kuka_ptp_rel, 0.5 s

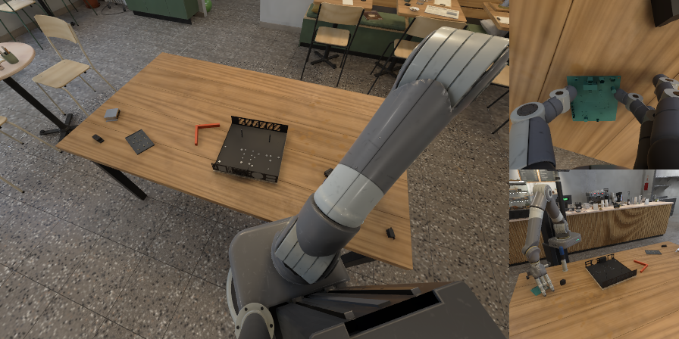R joints 54 35 -11 117 4 34 -75, 266 -430 27, 0 -1 -100, 99 -15 0, 62, tips 0 -41 176, 30 101 174, 0 44 178, -30 101 174. Torso joints 705. Base. Head -15 58. Camera 7 138 800, 51 -14 -85, -26 -97 0

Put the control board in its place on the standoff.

PTP_REL {A1 -3.73, A2 -8.10, A3 -1.64, A4 0.01, A5 -5.58, A6 9.53, A7 0.25}
GRIP(46.9)
SET_index({index_x 0.0, index_y -5.4, index_z 2.6})
SET_ring({ring_x 0.0, ring_y -5.4, ring_z 2.6})
